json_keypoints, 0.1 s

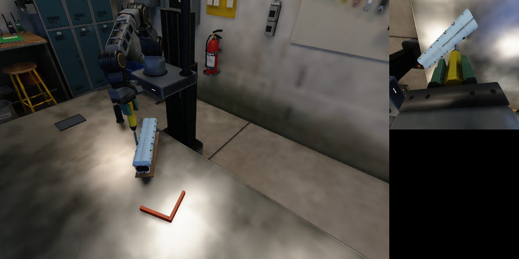R 498 391 1047, -5 19 -98, 97 26 0, 30. Base. Camera 835 1017 1476, -60 -51 -62, -66 75 2
{"arm": {"points": [504.0, 368.0, 1164.4, 474.3, 384.7, 1046.7, 522.2, 397.4, 1046.9]}, "base": [0.0, 0.0, 0.000]}

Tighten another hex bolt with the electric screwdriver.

{"arm": {"points": [515.6, 378.3, 1180.3, 493.2, 397.4, 1062.7, 527.0, 406.5, 1062.9]}, "base": [-0.1, 0.0, 0.000]}
